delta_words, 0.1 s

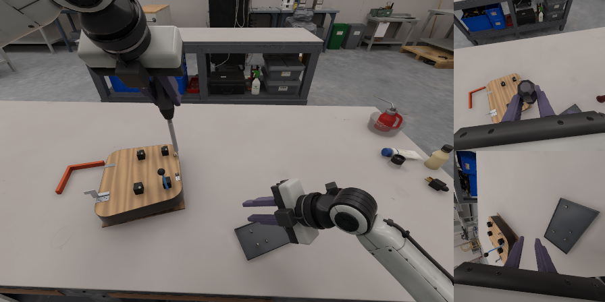R 65 479 305, -58 69 44, 34 69 -64, 30. L -126 192 389, 2 79 61, 100 0 -2, 31. Base. Camera 590, 0 66 76, 100 0 0

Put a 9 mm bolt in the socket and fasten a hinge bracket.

R right 10 down 9 near 6 tipaway 3 ccw 14 tipright 17 L left 47 away 10 tipaway 0 close 10 B500500500
